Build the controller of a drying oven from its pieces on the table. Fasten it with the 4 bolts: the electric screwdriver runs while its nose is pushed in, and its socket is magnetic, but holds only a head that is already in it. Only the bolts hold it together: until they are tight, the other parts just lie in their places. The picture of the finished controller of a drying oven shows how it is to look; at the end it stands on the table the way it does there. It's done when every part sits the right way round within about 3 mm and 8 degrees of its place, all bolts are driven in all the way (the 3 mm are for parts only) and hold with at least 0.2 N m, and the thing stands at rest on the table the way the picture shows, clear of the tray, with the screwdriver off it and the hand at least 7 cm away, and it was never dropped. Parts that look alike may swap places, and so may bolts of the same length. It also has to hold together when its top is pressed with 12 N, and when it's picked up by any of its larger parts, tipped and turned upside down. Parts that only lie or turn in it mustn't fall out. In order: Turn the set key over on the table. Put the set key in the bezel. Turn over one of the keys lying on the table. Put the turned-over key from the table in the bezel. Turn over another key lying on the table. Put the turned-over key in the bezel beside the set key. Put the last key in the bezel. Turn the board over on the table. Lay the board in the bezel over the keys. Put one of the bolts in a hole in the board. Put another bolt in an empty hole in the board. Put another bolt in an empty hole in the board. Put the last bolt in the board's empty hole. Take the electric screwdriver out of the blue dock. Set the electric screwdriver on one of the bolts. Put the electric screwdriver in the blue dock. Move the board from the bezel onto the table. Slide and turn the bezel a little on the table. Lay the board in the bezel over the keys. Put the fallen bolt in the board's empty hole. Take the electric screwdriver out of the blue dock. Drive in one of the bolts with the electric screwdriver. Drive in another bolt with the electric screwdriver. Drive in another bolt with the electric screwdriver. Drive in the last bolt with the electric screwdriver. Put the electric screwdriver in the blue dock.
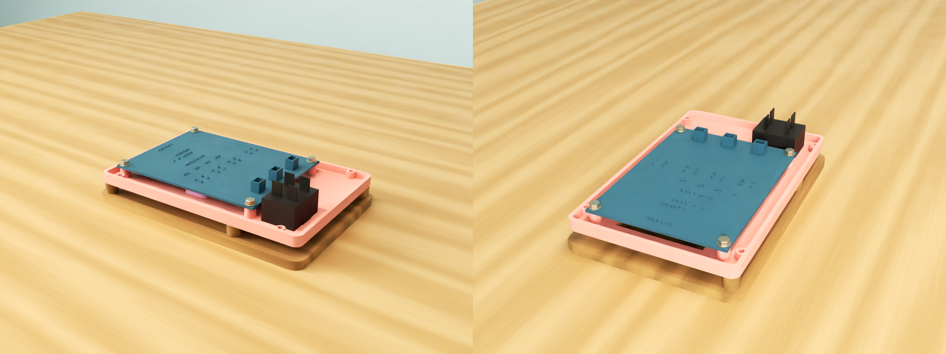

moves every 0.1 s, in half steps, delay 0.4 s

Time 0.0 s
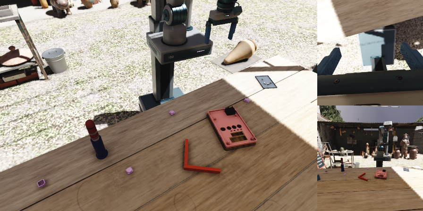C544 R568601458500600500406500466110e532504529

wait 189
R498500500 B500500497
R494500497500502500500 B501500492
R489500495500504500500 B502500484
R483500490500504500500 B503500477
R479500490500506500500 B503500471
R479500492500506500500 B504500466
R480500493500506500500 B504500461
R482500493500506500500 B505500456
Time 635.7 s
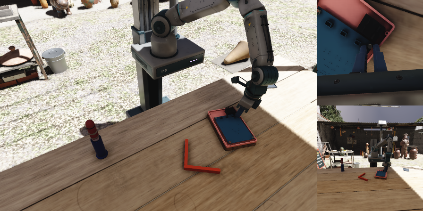C544 R591663403488599509563500578011e582553466

hold
hold
hold
hold
hold
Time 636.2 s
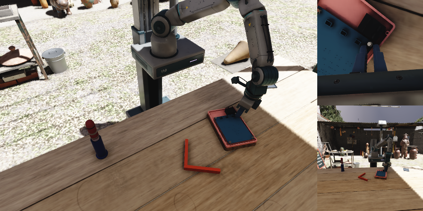C544 R591663403488599509563500578011e582553466

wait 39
R500494500
R500486500500500500535
R498472499e499488509
R496456500
R490436497
R484418495
R481408493501502498500
R478404494
R474400492500504500500
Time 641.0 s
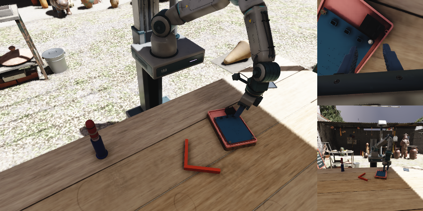C544 R590656403488599509563500578046e580548469

R476398493
R470408492500504500500
R457424487500504500500
R439444481498506499500
R425462478498508499500
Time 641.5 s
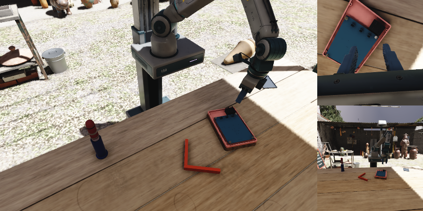C544 R584630401489599509564500577046e571535473

R413478475498508499500
R403490472498508499500
R397498470498510499500
R399502471498510499500
R400504470498510499500e474500469
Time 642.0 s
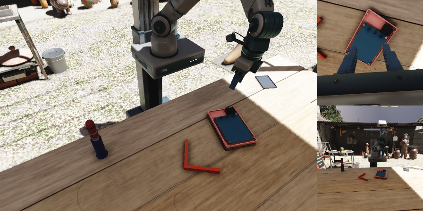C544 R570614397491599509568500573046e562527473

R398504469497510498500
R398502469497510498500
R398500469497510498500
R398498469498510499500
R399498471498510499500
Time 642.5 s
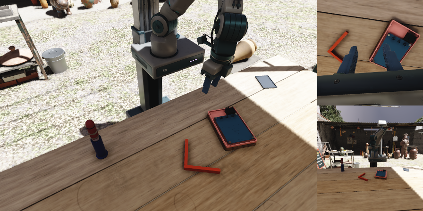C544 R545614389493599508574500567046e555525466

R398498473497510498500
R400498472497510498500
R399498471497510498500
R398498469496510500500
R399498471497510501500
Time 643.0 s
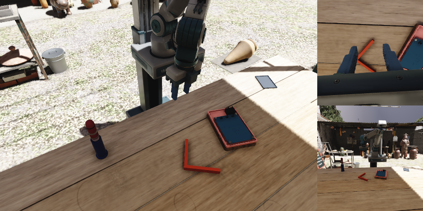C544 R515614381495600506581500559046e543527454

R402500473498512499500
R400502472497512498500
R398502469497510498500
R399500467496510500500
R401500468496510500500
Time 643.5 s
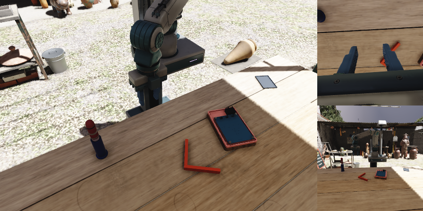C544 R491613374497600504585501552046e533530444

R401502471496510500500
R402504469497510498500
R415508471498508499500
R433512480497506501500
R456512488497504501500
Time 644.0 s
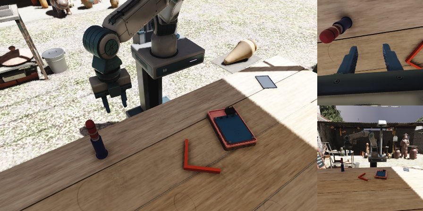C544 R461614365499600501590501543046e512540431

R476508493
R490506497
hold
R500500500
hold
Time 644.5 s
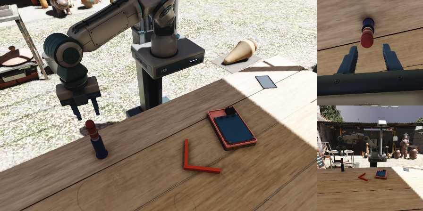C544 R443616359499600500593501537046e498549426

R500500500500502500500
R500500500
hold
hold
hold
hold
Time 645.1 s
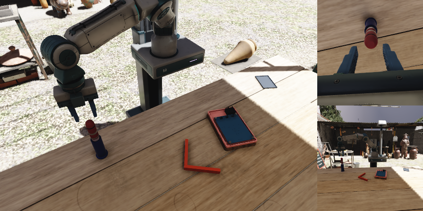C544 R442617359499600500593501536046e498549426

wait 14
R500502500
R502508501
R501520503e510506494
R502532504
R501544503
R501556503
R500560500
R500558500
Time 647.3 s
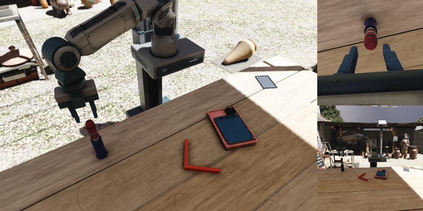C544 R442620359499600500593501536046e500550425

R500552500
R502542501
R500528500
R501516498
hold
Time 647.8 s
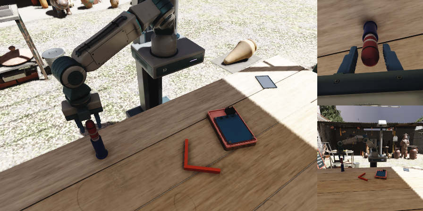C544 R443633359499600500593501536046e500554422

hold
R500500500500500500460
R500500500500500500460
R500500500500500500460
hold
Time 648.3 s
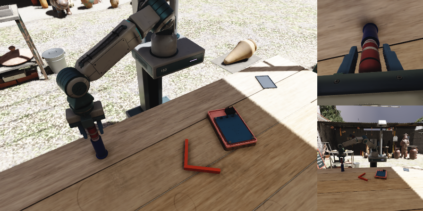C544 R443640359499600500593501536046e500557421

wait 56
R500498500
R500492500
R498480499
R500462500
R502446501
R503432499
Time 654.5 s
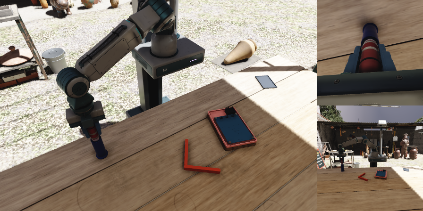C544 R443640359499600500593501536030e500557421

R501424498
R500422500
R503422502
R511428504500496500500
R521440508500494500500e516476516
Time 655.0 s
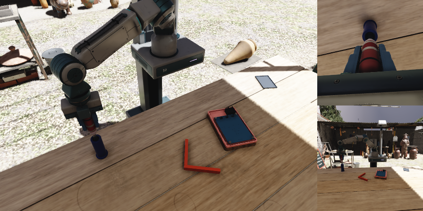C544 R443625359499600500593501536030e500551424

R540458514500488500500
R560474521500482500500
R582490526500478500500
R594504529500474500500
R599510529500472500500
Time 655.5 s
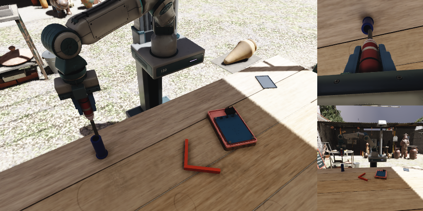C544 R448608361499600499591501541030e503544428

R599510529501472498500
R600510530501472498500
R602510531500472500500
R601508533502472501500e553472544
R598508531502474501500
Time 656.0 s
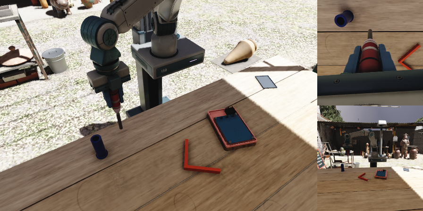C544 R472609368500600499579501561030e520532439

R596508530501474498500
R598506531501472498500
R598504534500472500500
R601506533500472500500
R601508533500472500500
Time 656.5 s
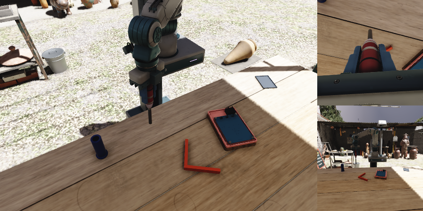C544 R496612375499600499563501578030e531525449

R599510532501472498500
R600510530501472498500
R601508529500472500500
R605510531500472500500
R604512532501472498500
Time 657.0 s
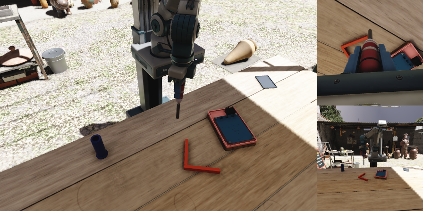C544 R525615385500600499538501592030e540519463

R601510533500474500500
R599508532500472500500
R599508532500472500500
R599510529501472498500
R597510528501474498500
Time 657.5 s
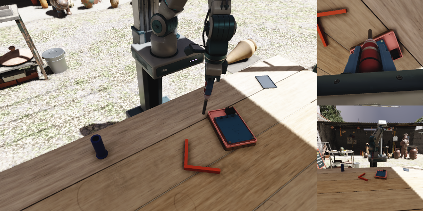C544 R550617392500600499515500599030e545518469

R593510526500476500500e538518515
R575516522500480500500
R553524517500484500500
R527526509
R511528504501496498500
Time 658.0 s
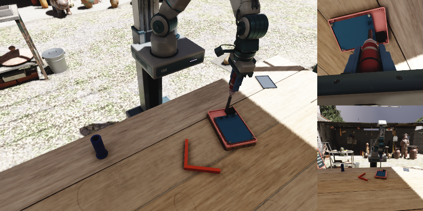C544 R578621401500600500488500599030e555521475

R503522502
R498514499
hold
hold
hold
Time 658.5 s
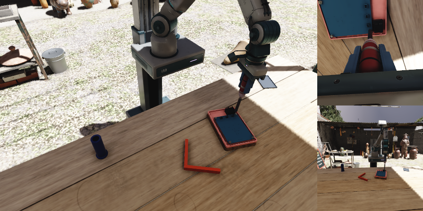C544 R586628404501600500480500598030e560524474

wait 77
R496500500499500497500
R490502501500500493500
R485504503499500486500
R480504502499500481500
R474506501501500475500
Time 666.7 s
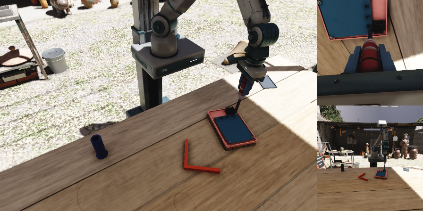C544 R586629404501600500480500598030e559525474

R471510502501498470500
R468512503501500470500
R468510503501500470500
R470508504501500470500
R473508503500500472500
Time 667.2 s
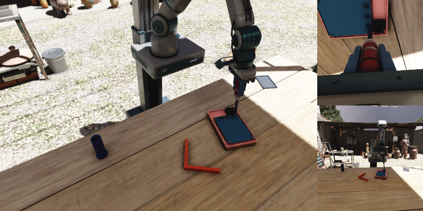C544 R581631404518598500480504598030e552521472

R479510504501500478500
R487510502500502484500
R493506500501502491500
R497504501500500496500
R500502500
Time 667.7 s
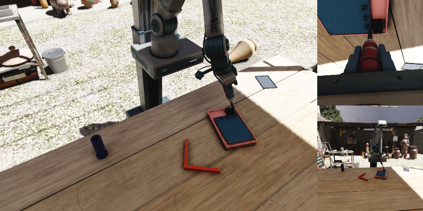C544 R573634405544590500482508598030e537518464

R500502500
hold
hold
hold
hold
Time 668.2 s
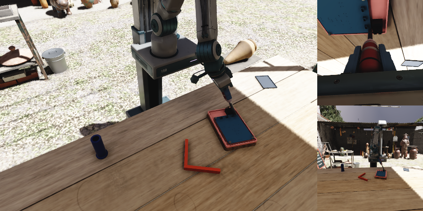C544 R572635405548588500483509598030e535518462

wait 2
R503502499
R507504500
R509508501
hold
R503508502
R504510500
hold
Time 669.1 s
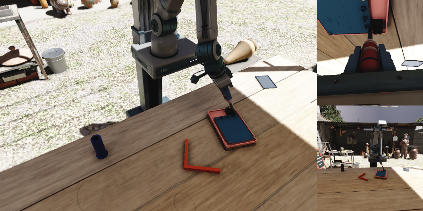C544 R573636405548588500483509598030e536518462

hold
R502512504
hold
R502514504
hold
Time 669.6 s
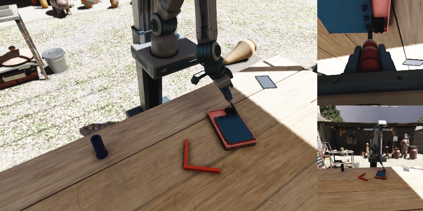C544 R574636404550587499484510598030e535518461

hold
R504514505
hold
hold
hold
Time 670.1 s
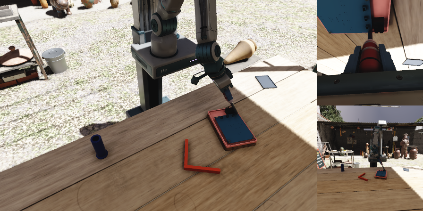C544 R574636404550586499484510598030e535519461

hold
hold
Re491504488
hold
R502514504
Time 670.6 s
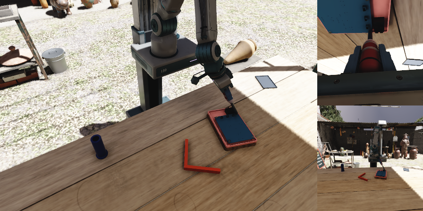C544 R574636404550586499484511598030e535518461

hold
hold
hold
R504514505
hold
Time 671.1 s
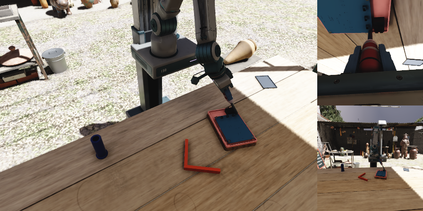C544 R574636404550586499484511598030e533518460

hold
hold
hold
hold
hold
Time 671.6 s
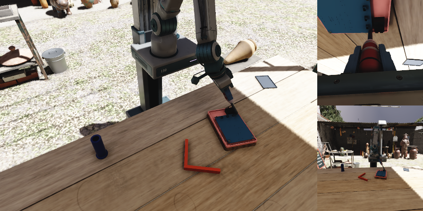C544 R574636404550587499484511598030e533518460

hold
Re503506490
hold
hold
hold
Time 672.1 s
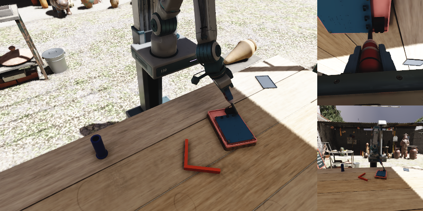C544 R574636404550587499484511598030e533518460

hold
hold
hold
R502516504
hold
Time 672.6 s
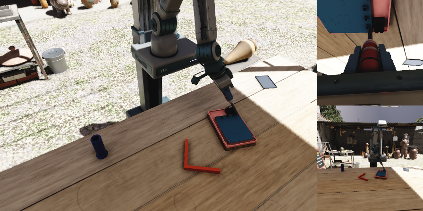C544 R574636404550586499484511598030e532518460

hold
R504514505
hold
hold
hold
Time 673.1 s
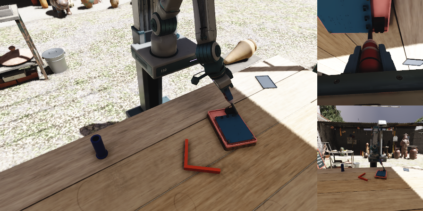C544 R574636404550586499484511598030e532518460

hold
Re502506492
hold
R501514505
R500512504
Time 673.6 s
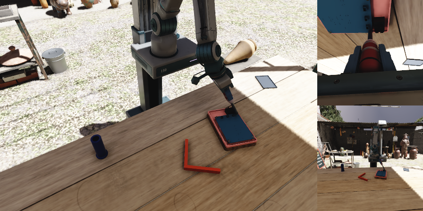C544 R574636404550586499484511598030e532518460

R500508504
R497504505
R495500504
R493496505503498506500
R495494504504498509500
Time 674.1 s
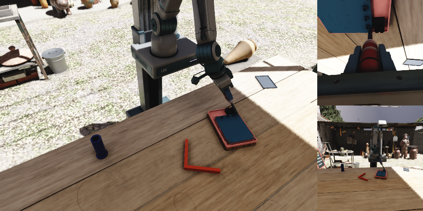C544 R574636404550586499484511598030e531518460

R502490501502498513500
R512488500498498515500
R517488498498500520500
R522490499499500522500
R524490498499500525500
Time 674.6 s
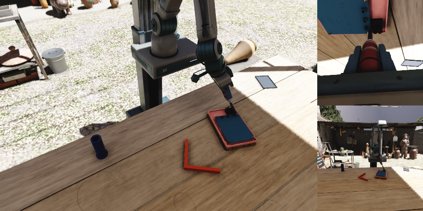C544 R573634405546589501483508598030e531517461

R524490498499500525500
R526490499499500525500
R525490501499500525500
R525490501499500525500
R522492501499500522500
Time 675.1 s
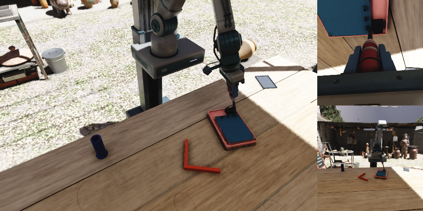C544 R579631404526597500481505598030e542518467

R520496502501500519500
R513496501501500514500
R507496500499500509500
R503496499500500504500
hold
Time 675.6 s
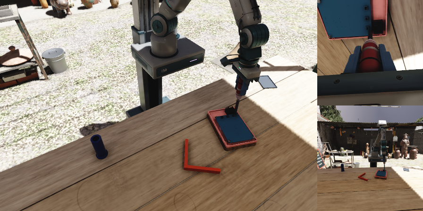C544 R585629405505600500480501598030e553522471

hold
hold
hold
hold
hold
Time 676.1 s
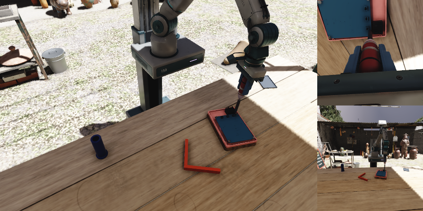C544 R586629404500600500480500598030e556523472

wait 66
R498500499501502498500
R498500496504502498500
R493502492508500493500
R489504487511500488500
R485506482516502484500
R483506478518502481500
R482508476521500480500
R483508474521500480500
